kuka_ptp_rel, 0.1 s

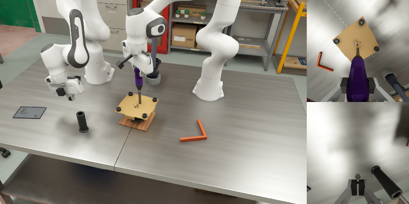R joints -18 -1 23 160 42 22 -25, 431 -331 871, 4 25 -97, 16 95 26, 3. L joints 41 -12 7 139 2 53 5, 369 19 1045, -1 1 -100, -66 -75 0, 34. Camera 1357 330 1653, -77 -19 -61, -24 97 1

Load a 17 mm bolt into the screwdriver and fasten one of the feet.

R: PTP_REL {A1 -0.01, A2 0.03, A3 -0.44, A4 -0.41, A5 6.43, A6 2.83, A7 -0.08}
R: GRIP(0.4)
L: GRIP(0.0)
